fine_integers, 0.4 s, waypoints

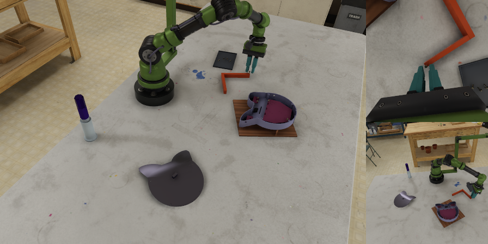R 326 320 35, 3 -21 -98, -100 -5 -2, 15. Camera 542 -841 811, -31 64 -70, 90 44 1
32553,31962,3501,21680,-20716,2521,1503

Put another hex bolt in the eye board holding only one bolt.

32613,31508,4119,23874,-22720,-2927,1503
